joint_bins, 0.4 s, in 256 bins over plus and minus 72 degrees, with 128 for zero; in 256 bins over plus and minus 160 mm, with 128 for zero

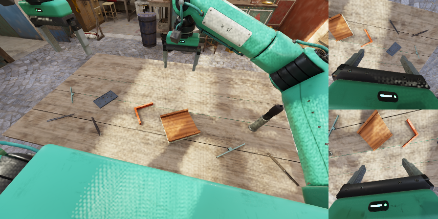R joints 95 9 -72 83 -88 109 -104, 576 46 339, 0 0 -100, 0 100 0, 110. L joints -8 124 26 109 127 -92 30, 455 408 429, 0 -1 -100, 0 100 -1, 110. Torso joints 590. Base. Head 12 52. Camera 128 20 613, 60 12 -79, 21 -98 0

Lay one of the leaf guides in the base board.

128 129 128 129 128 128 128 255 128 129 128 128 128 128 128 255 128 127 176 128 128 128
